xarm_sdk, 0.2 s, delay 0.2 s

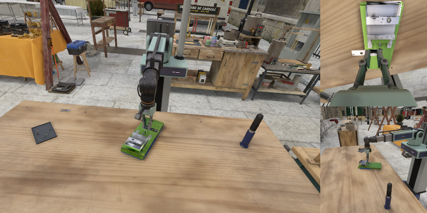R 639 -35 126, -1 0 -100, -34 -94 0, 17. Base. Camera 1270 -1 686, -82 3 -57, -1 100 8
arm.set_servo_cartesian([639.2, -34.9, 125.8, -180.0, 0.6, -19.9])
arm.set_gripper_position(150)
base.move(0.0, 0.0, 0.0)

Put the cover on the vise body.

arm.set_servo_cartesian([654.2, -84.7, 103.7, -180.4, 0.4, -21.4])
arm.set_gripper_position(2)
